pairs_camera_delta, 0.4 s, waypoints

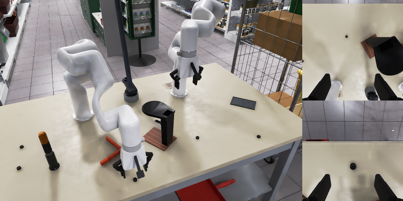R -71 302 985, 3 83 55, -93 22 -29, 89. L 170 -81 1112, 3 83 55, -93 22 -28, 89. Camera 856, -3 -83 -55

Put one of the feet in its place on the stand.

R: position x=+0 y=+2 z=+2 grip=-40
